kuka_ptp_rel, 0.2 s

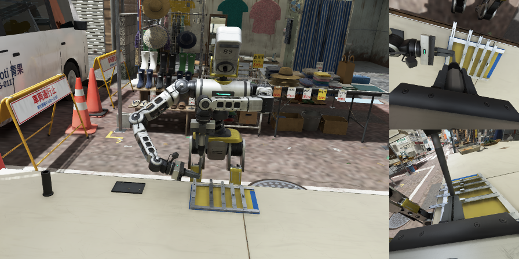R joints 39 50 -71 82 -29 54 -111, 411 -117 847, 1 97 -25, 100 -1 -1, 2. L joints 94 -5 -89 75 -86 92 -102, 411 -105 1007, -1 0 -100, 3 100 0, 30. Torso joints 431. Base. Camera 1835 -142 1608, -94 0 -34, -2 100 5

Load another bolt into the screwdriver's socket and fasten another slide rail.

R: GRIP(0.0)
L: PTP_REL {A1 -0.14, A2 -0.23, A3 -0.11, A4 -0.22, A5 -0.11, A6 -0.13, A7 0.00}
L: GRIP(0.0)
